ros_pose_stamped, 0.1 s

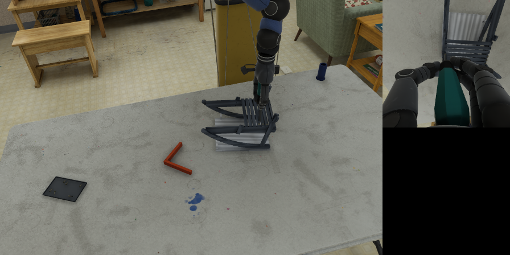R 918 -277 258, -3 -1 -100, -97 25 3, 18, tips 0 -23 176, 15 17 177, -15 18 177. Base. Camera 1865 -703 1038, -74 11 -66, 21 97 -7
pose: {position: {x: 0.9185, y: -0.2772, z: 0.2580}, orientation: {x: 0.613, y: -0.790, z: -0.006, w: 0.016}}
gripper: {position: 0.0175}
thumb: {thumb_x: 0.0000, thumb_y: -0.0228, thumb_z: 0.1759}
index: {index_x: 0.0152, index_y: 0.0166, index_z: 0.1772}
middle: {middle_x: -0.0152, middle_y: 0.0178, middle_z: 0.1773}
base: {forward: 0.0000, left: 0.0000, turn_left: 0.000}

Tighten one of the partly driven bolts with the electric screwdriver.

pose: {position: {x: 0.9178, y: -0.2764, z: 0.2456}, orientation: {x: 0.613, y: -0.790, z: -0.004, w: 0.020}}
gripper: {position: 0.0022}
thumb: {thumb_x: 0.0000, thumb_y: -0.0025, thumb_z: 0.1677}
index: {index_x: 0.0152, index_y: 0.0006, index_z: 0.1706}
middle: {middle_x: -0.0152, middle_y: 0.0008, middle_z: 0.1712}
